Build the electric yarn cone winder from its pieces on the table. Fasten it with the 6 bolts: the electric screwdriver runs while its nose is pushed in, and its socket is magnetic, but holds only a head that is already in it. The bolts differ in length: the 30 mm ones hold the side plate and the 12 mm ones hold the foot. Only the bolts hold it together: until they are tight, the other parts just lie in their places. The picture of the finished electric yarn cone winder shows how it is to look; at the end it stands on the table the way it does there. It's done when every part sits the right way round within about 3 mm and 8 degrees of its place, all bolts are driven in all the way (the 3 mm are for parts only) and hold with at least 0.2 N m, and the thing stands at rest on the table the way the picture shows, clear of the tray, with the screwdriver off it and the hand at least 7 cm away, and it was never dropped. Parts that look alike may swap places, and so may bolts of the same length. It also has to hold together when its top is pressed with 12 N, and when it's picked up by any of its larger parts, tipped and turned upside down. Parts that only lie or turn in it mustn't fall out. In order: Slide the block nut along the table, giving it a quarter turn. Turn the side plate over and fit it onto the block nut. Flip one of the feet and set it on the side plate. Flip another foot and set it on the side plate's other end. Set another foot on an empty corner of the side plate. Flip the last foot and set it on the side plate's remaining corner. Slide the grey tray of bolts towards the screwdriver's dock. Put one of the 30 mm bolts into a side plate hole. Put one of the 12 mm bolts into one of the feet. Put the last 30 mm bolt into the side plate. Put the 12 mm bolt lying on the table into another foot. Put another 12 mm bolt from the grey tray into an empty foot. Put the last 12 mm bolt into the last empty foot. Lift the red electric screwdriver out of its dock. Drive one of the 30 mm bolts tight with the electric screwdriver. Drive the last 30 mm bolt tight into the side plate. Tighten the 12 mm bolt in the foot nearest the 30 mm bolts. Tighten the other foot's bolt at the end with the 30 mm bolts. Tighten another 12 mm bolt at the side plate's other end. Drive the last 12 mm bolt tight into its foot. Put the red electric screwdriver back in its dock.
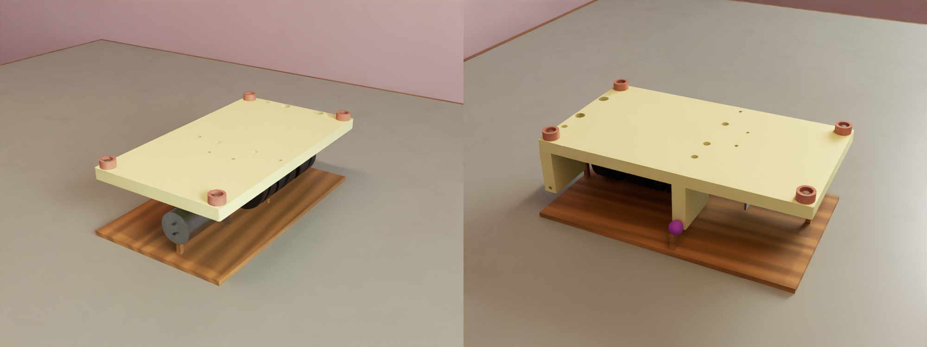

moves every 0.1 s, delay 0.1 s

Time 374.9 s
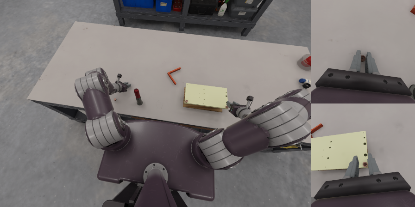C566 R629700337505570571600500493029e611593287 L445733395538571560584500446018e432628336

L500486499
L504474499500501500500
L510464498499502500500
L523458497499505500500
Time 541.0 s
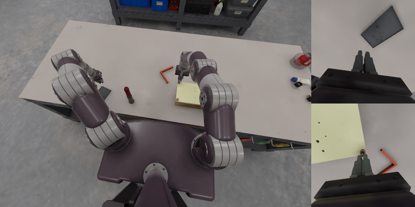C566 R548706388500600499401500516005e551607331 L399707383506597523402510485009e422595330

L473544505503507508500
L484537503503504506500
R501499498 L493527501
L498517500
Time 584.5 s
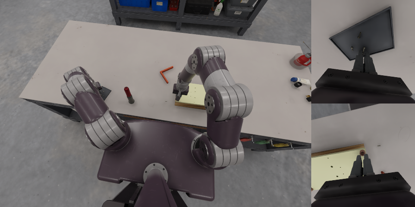C566 R542706351500600499401500516009e546584324 L385733376488597522412500452008e417620330

L500501499
L500501499
hold
hold
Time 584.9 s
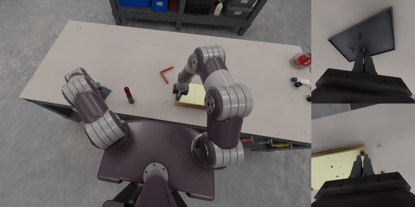C566 R542706351500600499401500516009e546584324 L385734376488597522412500452008e417622330

L501499499500499500492
hold
hold
hold
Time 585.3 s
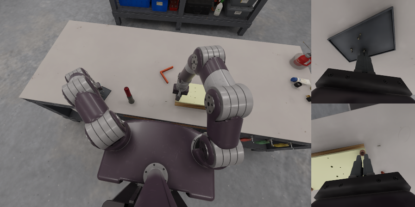C566 R542706351500600499401500516009e546584324 L385734376488597521413500451002e417622330

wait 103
L501496499
L501490499
L503479499
L508467498500499498500
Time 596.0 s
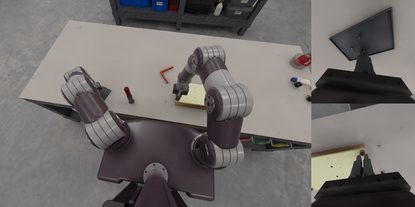C566 R542706351500600498401500516009e546584324 L385732376488597522413500451002e417620330

L518457497499497496500
L529450495498495493500
L537445495498493492500
L540441495497493491500
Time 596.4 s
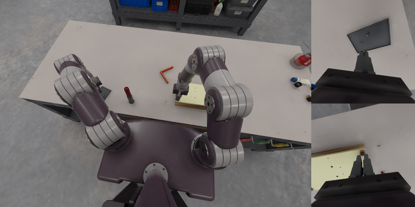C566 R542706351500600498401500516009e546584324 L394713375492598520416505446002e419602331

L541438494496493490500
L541439493496493490500
L541444493496492490500
L541450493496492490500
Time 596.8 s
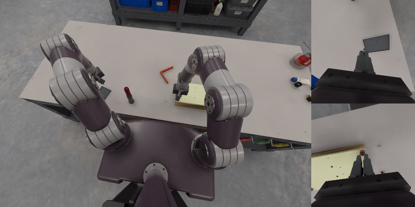C566 R542706351500600498401500516009e546584324 L411688373502599516423512437002e428578328

L542459493496493491500
L542470494496493491500
L542478494496492491500
L541485493495492491500
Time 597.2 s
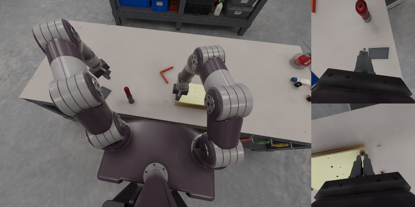C566 R542706351500600498401500516009e545584324 L427673371512599512433517428002e437564323

L541489492495493491500
L542492493495493491500
L542493493495493491500
L542494493495492492500
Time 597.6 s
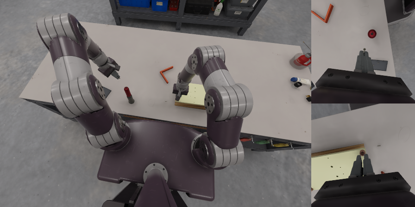C566 R542706351500600498401500516009e545584324 L444669368523597507443519420002e443559322

L541495493495492492500
L541497492495493492500
L541500492495493492500
L542506493494493492500
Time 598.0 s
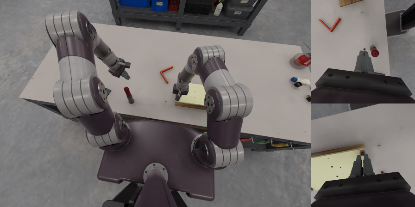C566 R542706351500600499401500516009e545584324 L461668365532595503454518413002e449558322

L542514494494493492500
L541522494494493492500
R498499500500500502500 L540531494494492492500
R493496502501500505500 L540540493494492492500
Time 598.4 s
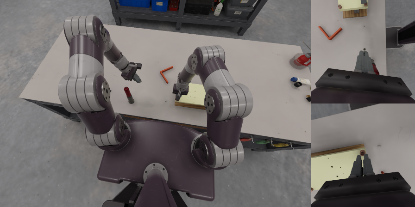C566 R542706351500600499401500516009e545584324 L478675363542591498465514407002e455563326

R487492504502500511500 L541547492494493493500
R479487506503500519500 L540551493494493493500
R473483509504500525500 L540551493494493493500
R469480512505500527500 L540546492494493493500
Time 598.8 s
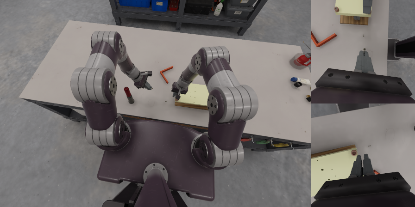C566 R534702353480598501403480516009e548583322 L495695361551586493476506403002e462580335

R470481512505500526500 L535537493494494494500
R472486510504500524500 L526526495496495496500
R474496508503500519500 L516515497498497497500
R477507506502501511500 L507506498
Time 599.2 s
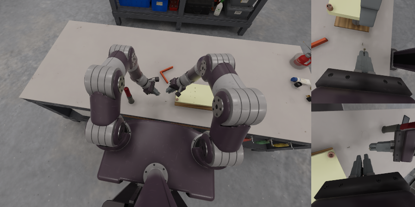C566 R522696358448585507416447513009e552586318 L507710359557582490483500401002e470597339

R481514503501501505500 L502501499
R486514501501500502500 L500499499500500500500
R492510500
R497504500
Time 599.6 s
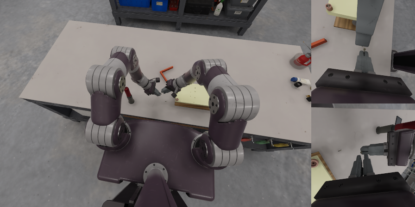C566 R515701360442581508420441513009e551594319 L508710358558581490484500401002e471599339

hold
hold
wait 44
R500500499
R499503499
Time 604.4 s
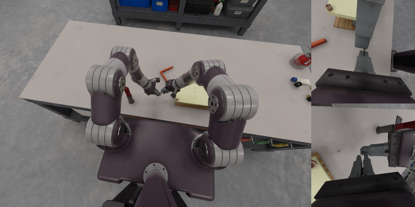C566 R514702360442581509420441513009e550595320 L508710358558581490484500401002e471599339

R498507499
R497508499
R497507499
R497505499
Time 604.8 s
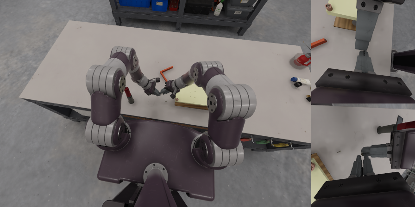C566 R513705360442581509420441513009e550598320 L508710358558581490484500401002e471599339

R497504499
hold
hold
R500499499500500500491
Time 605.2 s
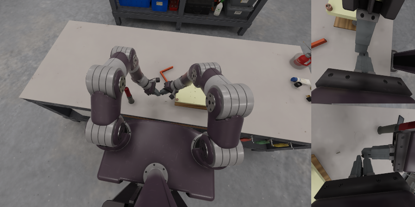C566 R512707360442581509420441513009e549600321 L508710358558581490484500401002e471599339

hold
hold
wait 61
L500499499500500500515
L500499499500500500508
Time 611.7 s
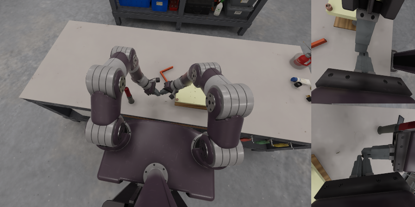C566 R512707360442581509420441513006e549600321 L508710358558581490484500401002e471599339

hold
R503496499 L501500499503504500500
R506492498 L503501499508510500500
R511484497 L506503498514520501500
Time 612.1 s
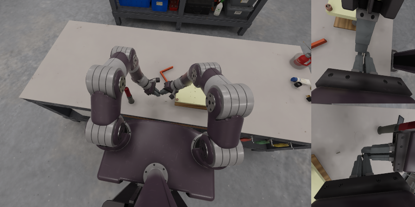C566 R512706360442581509420441513006e549599320 L509711358558581490482501402009e471599339

R516477496 L509504498521531502500
R525477495500500498500 L510505498525538502500
R534483494499500496500 L510506497526541502500
R541491494498500493500 L510505498526542502500
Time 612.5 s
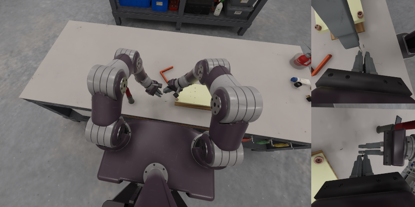C566 R519698359443581509420442513006e553591318 L512713358552585490444525421009e475600337

R546496495498500491500 L510505499525542502500
R549500494498500490500 L510505498524543502500
R550500494498500490500 L511505498523544503500
R550500494498500490500 L511505498521544503500
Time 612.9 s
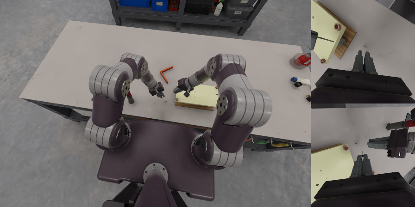C566 R538696357452587508414451514006e562586317 L516715357545589492412543481009e480602332

R551500495498500490500 L510505497520545503500
R550501494498500490500 L509505497520545503500
R550500494498500490500 L509505498519545503500
R550500493498500489500 L510505497517546504500
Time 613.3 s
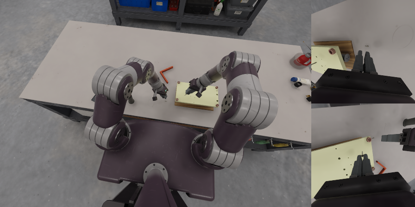C566 R559697355463593505408463515006e570584317 L520718357536593494421534552009e485604328

R550500493498500489500 L510505497516546504500
R550500493498500489500 L510505498515546504500
R551499494498500490500 L509506498514545504500
R551499494498500490500 L507509498511537503500
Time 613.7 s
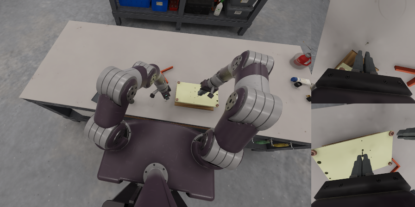C566 R580697353477597503404477516006e578582315 L524721356527596495473513595009e490607326

R551499494498500489500 L505514498507526502500
R550500494498500489500 L502517499504514501500
R548500495499500490500 L500517499
R539504494499500491500 L500511500
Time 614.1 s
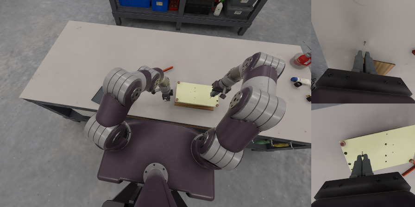C566 R604697350492600500402492516006e588584313 L527728356521598496514501599009e493615325

R527509496499500493500
R514513498
R505513499 L498499499500500500500
R500509499
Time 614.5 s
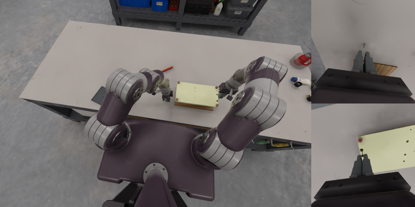C566 R614701349498600499401499516006e591588314 L527730356522598496514501599009e493616325

hold
R498500499
hold
hold
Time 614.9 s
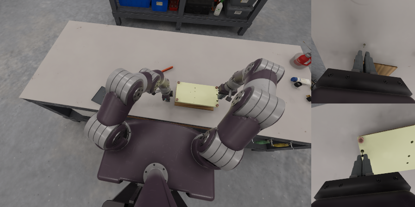C566 R614703349499600499401499516006e591590314 L527730356522598496514501599009e493616325

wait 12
L499501499
L499503499
L499504499500501500500
L499504499
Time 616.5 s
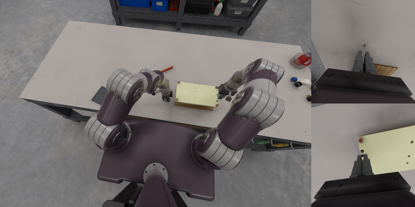C566 R614703349499600499401499516006e591590314 L527731356521598495515501599009e493617325

L499504499501501500500
L498505498
L498504499500501500500
L499504499
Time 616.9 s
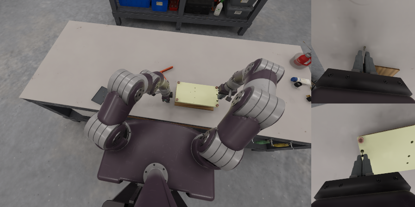C566 R614703349499600499401499516006e591590314 L526733355521598496516501599009e493618325

L499504499
L499503499
L499501500
L499502500
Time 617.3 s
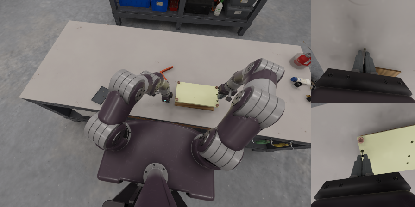C566 R614703349499600499401499516006e591590314 L526735355521598495516501599009e493620325

L499502499
L499499499
hold
hold
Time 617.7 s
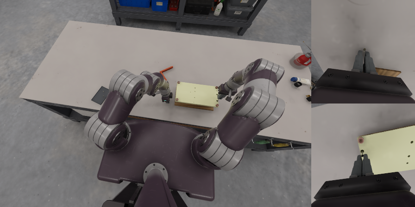C566 R614703349499600499401499516006e591590314 L526735356521598495516501599009e493621325

hold
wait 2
L499499499500500500491
hold
hold
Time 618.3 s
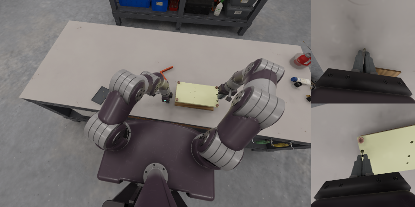C566 R614703349499600499401499516006e591590314 L526735356521598495516501599004e493621325

hold
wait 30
R499500499501500500500
R500502499502500500500
R500504499502500501500
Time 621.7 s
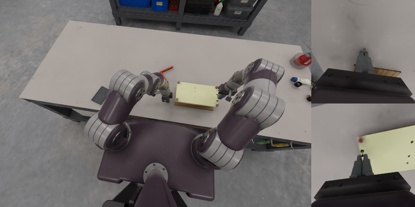C566 R614704349499600500401499516006e591590314 L526735355521598495516501599002e493621325

R500504500
R499504500501500500500
R499504500
R499504499
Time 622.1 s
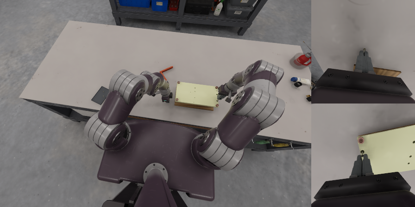C566 R614706349498600501401498516006e592592314 L526735355521598495516501599002e493621325

R499503499
R499503499
hold
R499501500
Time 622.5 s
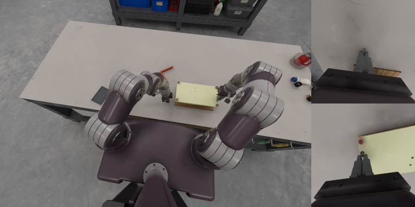C566 R614708349498600502401498516006e592594314 L526735355521598495516501599002e493621325

hold
R499501499
hold
R499501499
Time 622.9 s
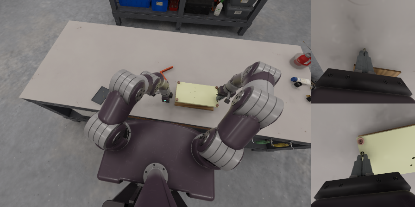C566 R614709349498600502401498516006e592594314 L526735355521598495516501599002e493621325

R499501499
R499502499
R499502499
R499503499
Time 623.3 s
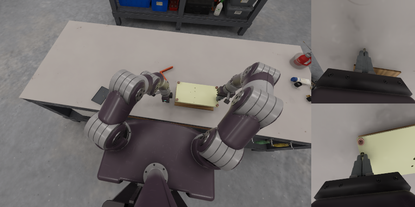C566 R614710349498600502401498516006e593596314 L526735355521598495516501599002e493621325

R499504500
R499504500
R499504499
hold
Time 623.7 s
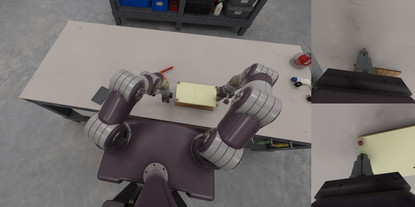C566 R614712349498600502401498516006e593597315 L526735355521598495516501599002e493621325

R499499499
hold
hold
hold
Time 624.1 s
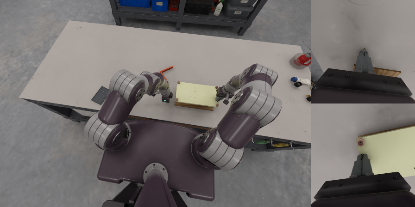C566 R615712349498600502401498516006e593597315 L527735355521598495516501599002e493621325

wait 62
R499498499
R499496499
R499495499500500500515
R499497499500500500505
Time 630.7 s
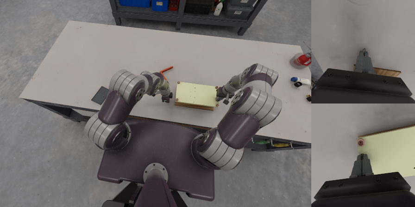C566 R614711349498600502401498516006e593597315 L526735355521598495516501599002e493621325

hold
hold
hold
hold
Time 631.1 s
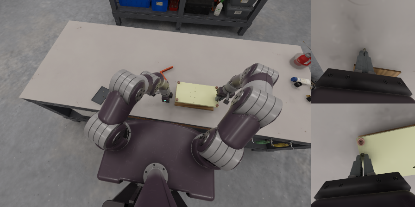C566 R615711349498600502401498516011e593597315 L526735355521598495516501599002e493621325

R499495499 L499495499
R499488499 L499489499
R493483500500500501500 L498482499499496500500
R481481501501500503500 L497477499497490499500
